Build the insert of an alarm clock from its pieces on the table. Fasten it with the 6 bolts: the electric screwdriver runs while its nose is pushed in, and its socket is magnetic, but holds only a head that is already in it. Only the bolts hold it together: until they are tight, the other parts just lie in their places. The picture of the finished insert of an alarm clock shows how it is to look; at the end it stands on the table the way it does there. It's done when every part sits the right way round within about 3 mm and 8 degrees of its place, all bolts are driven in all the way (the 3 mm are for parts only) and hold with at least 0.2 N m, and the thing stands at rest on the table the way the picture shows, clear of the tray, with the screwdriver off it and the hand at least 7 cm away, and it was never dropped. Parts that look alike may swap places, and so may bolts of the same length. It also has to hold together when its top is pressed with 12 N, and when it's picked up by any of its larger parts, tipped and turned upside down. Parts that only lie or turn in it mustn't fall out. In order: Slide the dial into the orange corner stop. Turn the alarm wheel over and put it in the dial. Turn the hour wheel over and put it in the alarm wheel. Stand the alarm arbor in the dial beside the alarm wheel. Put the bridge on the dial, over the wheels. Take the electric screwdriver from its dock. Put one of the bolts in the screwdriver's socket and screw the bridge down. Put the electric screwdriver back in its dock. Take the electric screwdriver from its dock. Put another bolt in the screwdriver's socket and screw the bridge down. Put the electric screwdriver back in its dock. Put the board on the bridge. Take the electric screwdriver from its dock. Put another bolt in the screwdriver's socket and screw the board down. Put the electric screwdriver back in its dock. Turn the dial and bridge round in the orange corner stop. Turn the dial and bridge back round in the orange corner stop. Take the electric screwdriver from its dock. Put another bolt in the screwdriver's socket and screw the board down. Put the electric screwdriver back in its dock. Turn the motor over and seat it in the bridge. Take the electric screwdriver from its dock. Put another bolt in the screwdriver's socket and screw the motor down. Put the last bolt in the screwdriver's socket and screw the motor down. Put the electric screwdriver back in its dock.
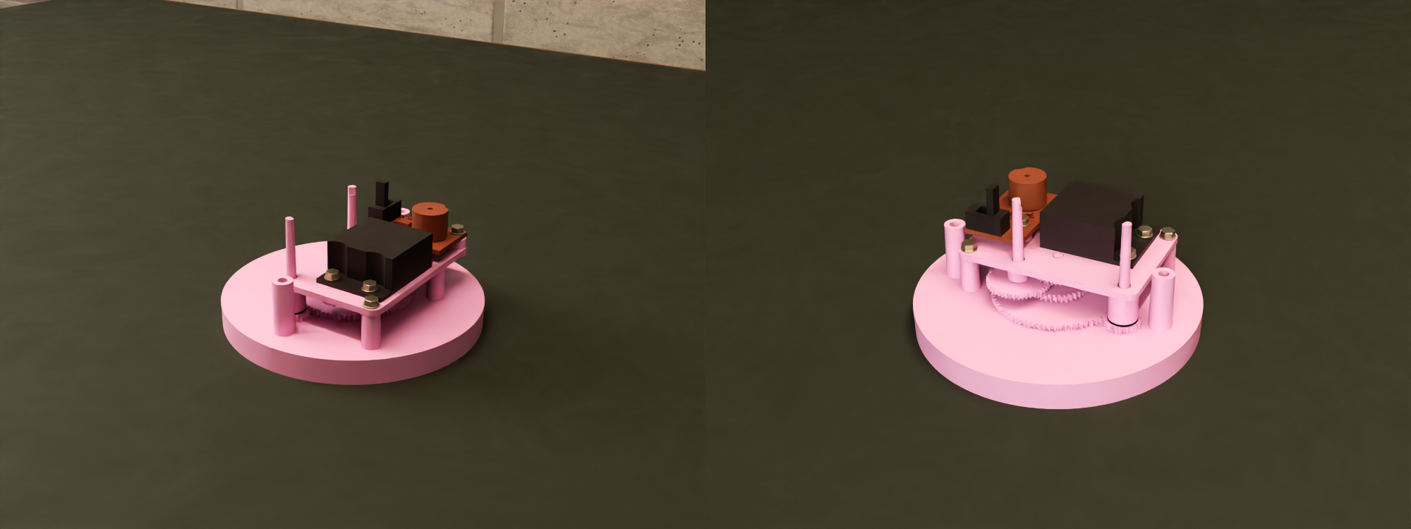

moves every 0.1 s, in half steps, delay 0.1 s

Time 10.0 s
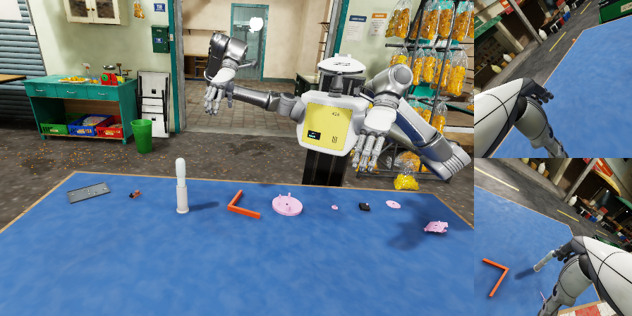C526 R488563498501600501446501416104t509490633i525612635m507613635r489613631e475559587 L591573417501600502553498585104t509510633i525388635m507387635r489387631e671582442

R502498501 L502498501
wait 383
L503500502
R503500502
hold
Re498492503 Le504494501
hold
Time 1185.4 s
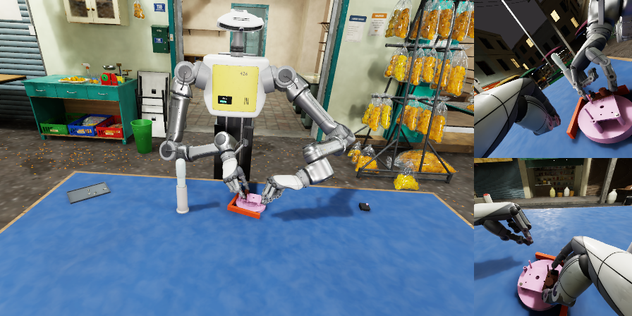C526 R513643476557580484470502405030t513519634i516583636m507547577r489544569e423635552 L530636450452587489585549520000t518454633i519447635m507452568r489454560e622601533

Rm500500502 Lt502481492
Rr500500501 Lt502481492
Lt502481492
Lt502481492
Lt502481492
Lt502481492
Lt502481492
Lt502481492
Lt502481492
Lt502481492
Lt502481492
Lt502481492
Lt502481492
Lt502481492
Lt502481492
Lt502481492
Lt502481492
Lt502481492
Lt502481492
Lt502481492
Lt502481492
Lt502481492
Lt502481492
Lt502481492
Lt502481492
Lt502481492
Lt502481492
Lt502481492
Lt502481492
Lt502481492
Lt502481492
Lt502481492
Lt502481492
Lt502481492
Lt502481492
Lt502481492
Lt502481492
Lt502481492
Lt502481492
Lt502481492
Lt502481492
Lt502481492
Lt502481492
Lt502481492
Lt502481492
R499492502 Lt502481492
R499482502 Lt502481492
R497466500 Lt502481492
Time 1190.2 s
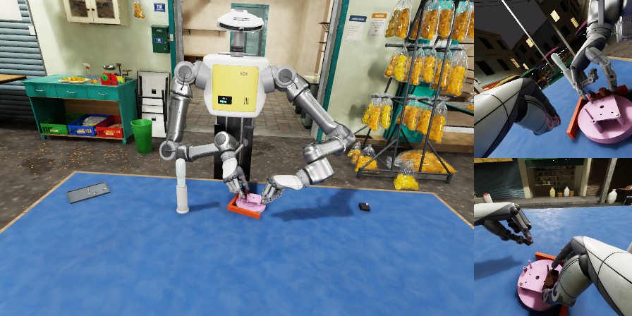C526 R513642476557580484469502405030t513519634i516583636m507547580r489543571e423635552 L530636450452587489585549520000t518454633i519447635m507452568r489454560e622601533

R498444499e509490470 Lt502481492
R499442502 Lt502481492
R500460503 Lt502481492
R499482504 Lt502481492
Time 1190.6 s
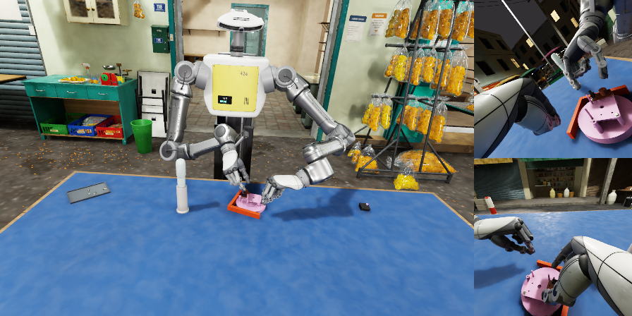C526 R513632476557580484469502405030t513519634i516583636m507547580r489543571e425633547 L530636450452587489585549520000t518454633i519447635m507452568r489454560e622601533

Lt502481492
Lt502481492
Lt502481492
Lt502481492
Lt502481492
Ri500501500 Lt502481492
Rt499495501i500507501 Lt502481492
Rt498485501i500517501 Lt502481492
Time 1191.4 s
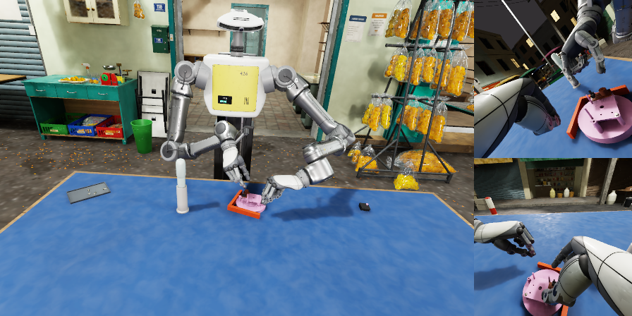C526 R513630476557580484469502405030t513519634i516583636m507547580r489543571e426633546 L530636450452587489585549520000t518454633i519447635m507452568r489454560e622601533

Rt496477499i500524499 Lt502481492
Rt496477498i500522498 Lt502481492
Lt502481492
Lt502481492
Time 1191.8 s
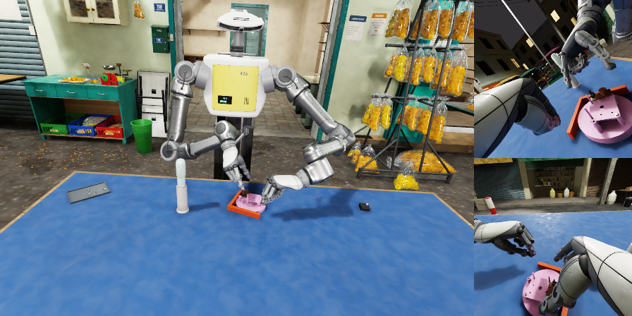C526 R513630476557580484469502405064t510497634i516608635m507547580r489543571e426633546 L530636450452587489585549520000t518454633i519447635m507452568r489454560e622601533

Lt502481492
Lt502481492
Lt502481492
Lt502481492
Lt502481492
Lt502481492
Lt502481492
Lt502481492
Lt502481492
Lt502481492
Lt502481492
Lt502481492
Lt502481492
Lt502481492
Lt502481492
Lt502481492
Lt502481492
Lt502481492
Lt502481492
Lt502481492
Lt502481492
Lt502481492
Lt502481492
Lt502481492
Lt502481492
Lt502481492
Lt502481492
Lt502481492
Lt502481492
Lt502481492
Lt502481492
Lt502481492
Lt502481492
Lt502481492
Lt502481492
Lt502481492
Lt502481492
Lt502481492
Lt502481492
Lt502481492
Lt502481492
Lt502481492
Lt502481492
Lt502481492
Lt502481492
Lt502481492
Lt502481492
Lt502481492
Lt502481492
Lt502481492
Lt502481492
Lt502481492
Lt502481492
Lt502481492
Lt502481492
Lt502481492
Lt502481492
Lt502481492
Lt502481492
Lt502481492
Lt502481492
Lt501483493i502511495
Lt499498499i500497501m499503512r500503505
Lt495524504i500470505m498495540r499506528
Lt493540504i500450502m499459563r498479563
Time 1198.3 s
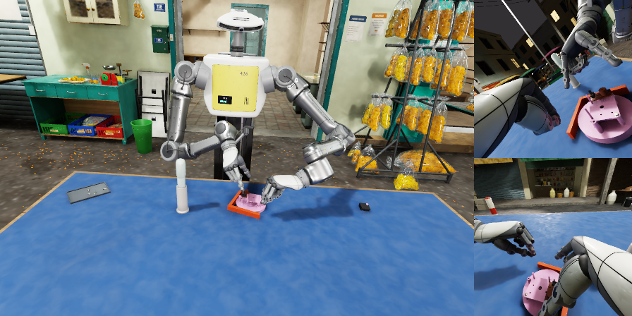C526 R513630476557580484469502405073t509490633i516611635m507547580r489543571e426633546 L530636450452587489585549520000t518453633i520445635m507453570r489454561e622601533

Lt492547500i504452499m498442553r497439565
Lt495535496i506472496m498448526r499434542
Lt497521496i505485497m503475504r501452509
Lm502485500r502481498
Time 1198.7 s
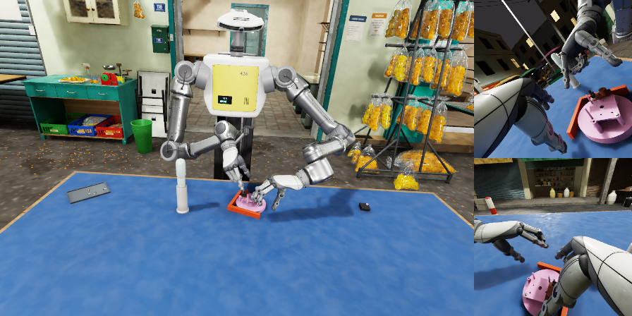C526 R513630476557580484469502405073t509490633i516611635m507547580r489543571e426633546 L530636450452587490585549520085t510500635i522395637m504402636r487407633e622601533

Lr501491498
hold
hold
hold
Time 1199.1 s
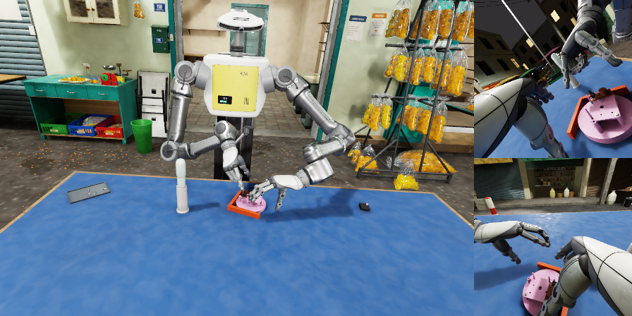C526 R513630476557580484469502405073t509490633i516611635m507547580r489543571e426633546 L530636450452587489585549520104t509510633i525389635m506388636r488387632e622601533

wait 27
R496498502t500504501i500498501 L498498503498500499500
R484498501502502501500t501507501i500495501 L492496504495500497500
R470500501502506501500t501510501i500491501 L483494507491502496500
R444502503502514501500t502510500i500490500e474502516 L465490515480502493500
R421504505503520502500t502509500i500490500 L449486521472502491500
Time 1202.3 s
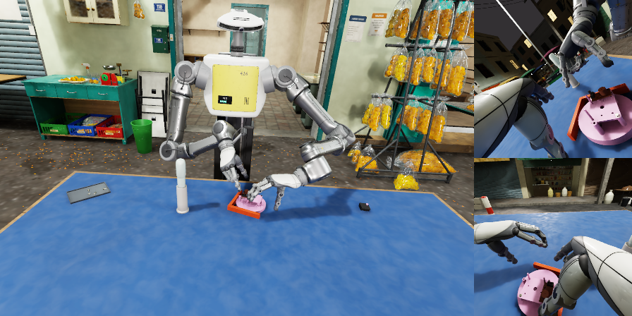C526 R509630476556581483466503406060t510499634i516603636m507547580r489543571e424633547 L528635450454588485586548517104t509510633i525389635m506388636r488387632e622601533

R404504508506522502500t502509498i500490497e457502533 L441480522466502489500
R398506509506524502500t502510494i500490493 L440478524464502489500
R397506508505524503500t503510491i500490490e455498537 L438476525462502491500
R398506507504524505500t502510490i500491491 L437476527462504491500
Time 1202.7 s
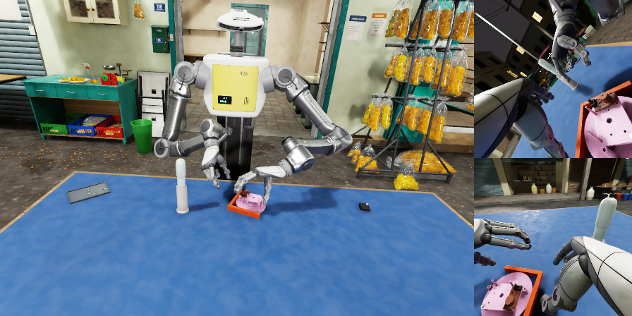C526 R488632477552582477451506413040t513512631i516589631m507547580r489543571e415634555 L516631454461585464590543504104t509510633i525389635m506388636r488387632e620604535

R394508504507526505500t502510494i500491495e454494534 L440480526462504488500
R394510504507526505500t502509497i501490498 L441486525462502488500
R397512504507526505500i501490499e459492535 L438488522464502489500
R400514503505526503500t500504500i501490500 L438486522464502489500
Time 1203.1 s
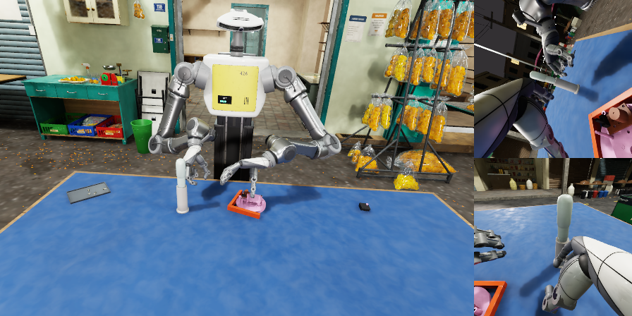C526 R465634477545585472436508424022t515524623i517577624m507547580r489543571e405633563 L503627459467575443593534491104t509510633i525389635m506388636r488387632e611614538

R397512501504524505500t500503500i501490500e462490530 L440482524462502488500
R395508500505524506500t501504500i501495500 L440482524462502488500
R400506501507526505500t501505500i501494500e466486520 L441482522464502489500
R404506504505526503500t501508500 L442484520464502489500
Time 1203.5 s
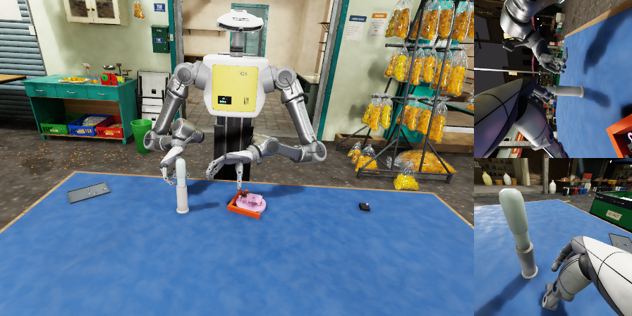C526 R443636477537587468423509437013t516528623i518567624m507547580r489543571e397631571 L490623463472560425596522482104t509510633i525389635m506388636r488387632e597625542

R403504506504526505500t501505500 L442488520464504489500e435534523
R399504505507526505500t501506500 L441490522464504489500
R396506503507524505500t500502499i500498499e467482516 L443490521464502489500
R394510502505524506500t500504499i500495498m500500499r500500499 L445486523462502488500
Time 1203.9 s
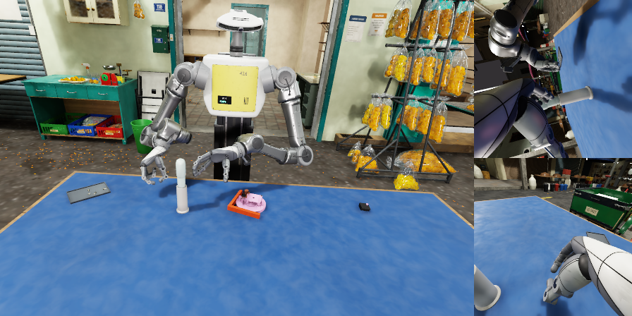C526 R421638478529589465412510453004t517535623i519564624m507547580r489543571e391628576 L477620467474540412597508475104t509510633i525389635m506387636r488387632e583632547

R397506501504526505500t501505498i501494497m500500496r500500497e472482515 L445486523462502488500
R400502503505526503500t500504499i501496498 L445486523464504489500
R401504506507524505500t500503499m500500497r500500497 L452488520467504491500
R402506507505524506500t500499501i499504502m500500502r500500503e477484508 L462492515473502493500
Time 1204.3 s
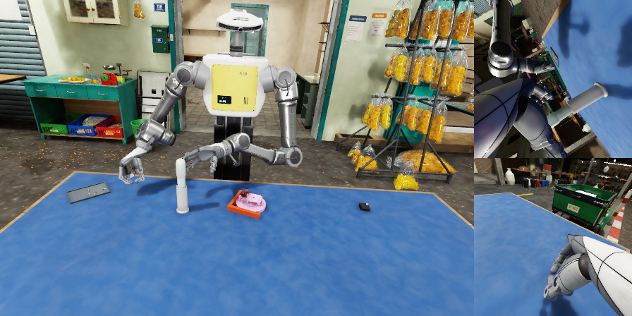C526 R398640478521591465405510470000t518539621i520558621m507547576r489543569e384624580 L464616471475517405596492473104t509510633i525389635m506387636r488387632e571636552

R401506509504526505500m500499504r500500503 L474494509483502496500
R400504511504526505500i499504502 L487494505491502499500
R398504507507526505500m500500502e476484496 L496496502496500499500
R395502500507524505500
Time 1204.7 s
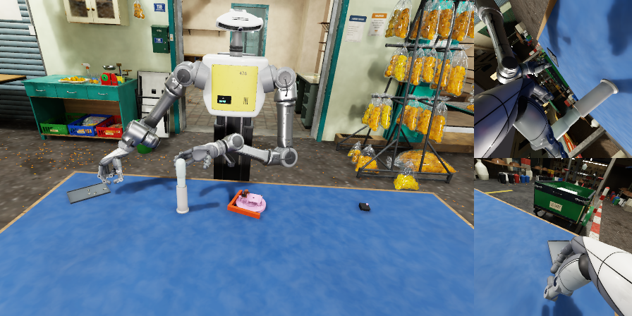C526 R375642479512593465401508488000t518538622i519562624m507546580r489543571e380621582 L459615472475506404595486474104t509510633i525389635m506387636r488387632e566637554

R403502498505522503500
R421502501504520505500e486486485
R449500503504514505500
R472496502502508504500
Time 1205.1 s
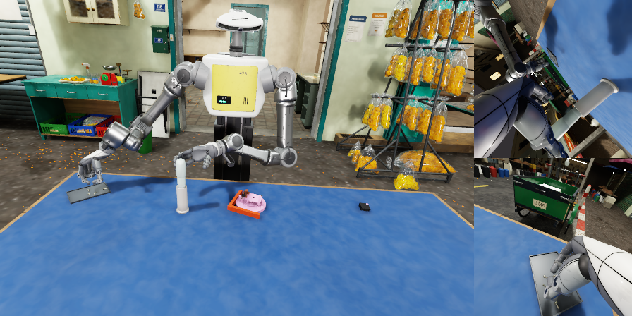C526 R355643479504595468400506504000t518538622i519563624m507547580r489543571e375617580 L459615472475506403596486474104t509510633i525389635m506387636r488387632e566637554

R489496502 L503500502
R498498503499502502500
hold
hold
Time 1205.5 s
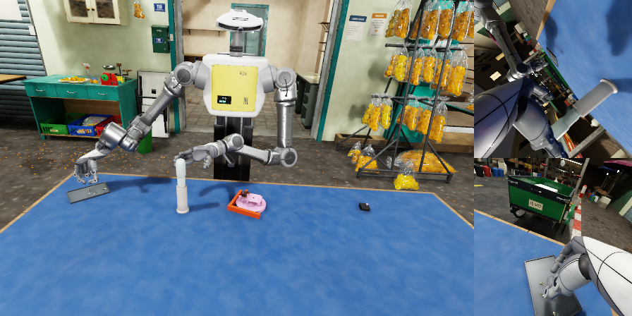C526 R353643479503595468400505507000t518538622i519563624m507547580r489543571e375617579 L459615472475506403596486474104t509510633i525389635m506388636r488387632e566637554

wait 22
L500498500
L497496493
L494498484
L490500466
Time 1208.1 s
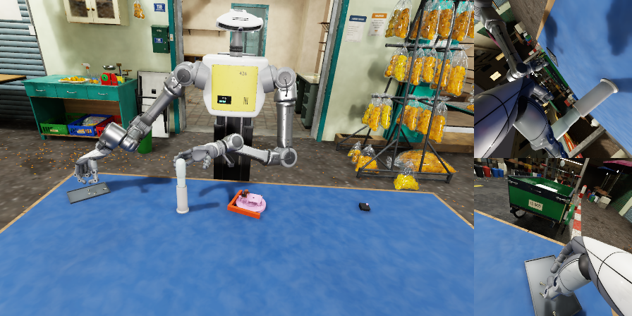C526 R353643479503595468400505507000t518538622i519563624m507547580r489543571e375617579 L459615472475506403596486474104t509510633i525389635m506387636r488387632e565637553

L486502451
L484500442
L484498440502502501500
L485498441
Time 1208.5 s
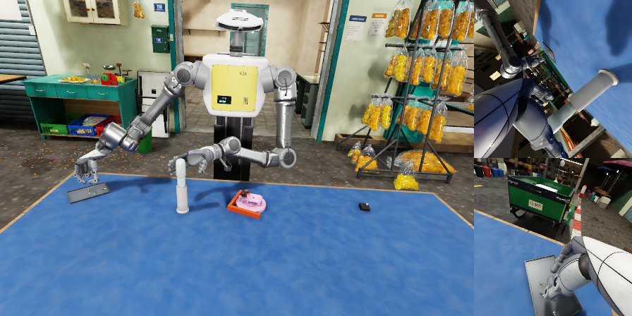C526 R353643479502595468400505507000t518538622i519563624m507547580r489543571e375617579 L455616462475506403596486474104t509510633i525389635m506387636r488387632e562635545

L487498442
L488500455
L488500465
L493500475
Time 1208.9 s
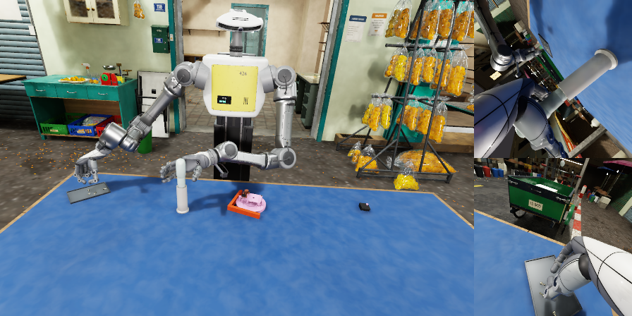C526 R353643479502595468400505507000t518538622i519563624m507547580r489543571e375617579 L452616449474507404595486473104t509510633i525389635m506387636r488387632e559631535

L497500481
L498500486
L498500489
L497498493
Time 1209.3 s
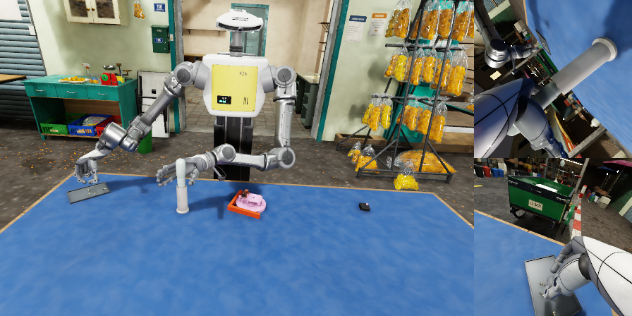C526 R353643479502595468400505507000t518538622i519563624m507547580r489543571e375617579 L450616444474507404595486473104t509510633i525389635m506387636r488387632e557629531

L500500497
hold
hold
hold
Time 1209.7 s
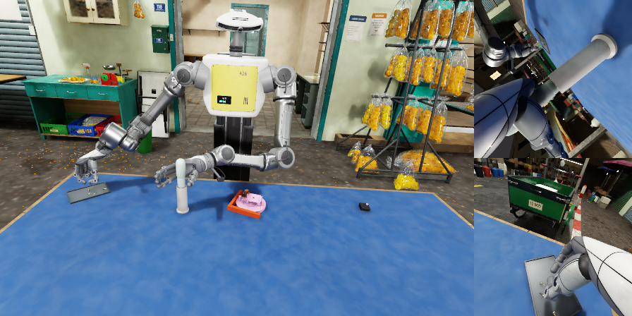C526 R353643479503595468400505507000t518538622i519563624m507547580r489543571e375617579 L450617443474507404595486473104t509510633i525389635m506387636r488387632e557628531

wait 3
Li499498499m500508500r500502500
Li496498499m499538491r499526499
Li493498499m499559467r499559481
Li493497499m500552449r500563454
Lm501526456r502541447
